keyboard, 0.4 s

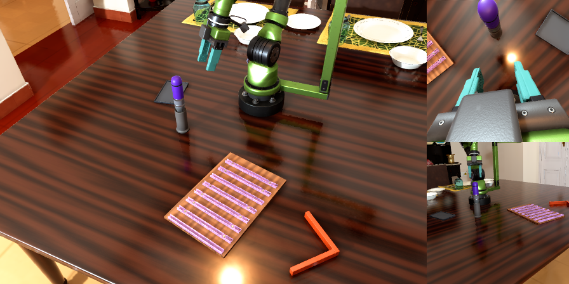R -47 585 1012, -32 94 -15, -44 -1 90, 54. Camera 819, -3 68 74, 100 4 0

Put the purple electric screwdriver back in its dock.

esc
